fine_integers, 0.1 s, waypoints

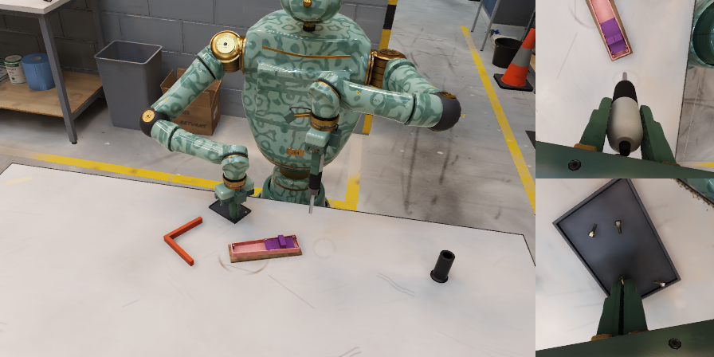R 364 -156 775, 0 0 -100, -67 74 0, 2. L 440 77 1053, 0 0 -100, -97 26 0, 30. Base. Camera 1409 75 1739, -79 -10 -61, -16 99 5
36412,-15608,77511,-11361,29270,-25,165,43995,7692,105273,-19145,24902,-53,3035,0,0,0

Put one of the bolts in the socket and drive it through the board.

36412,-15608,80011,-11187,29280,-102,11,43730,6838,105473,-19322,24797,-197,0,1,52,-1
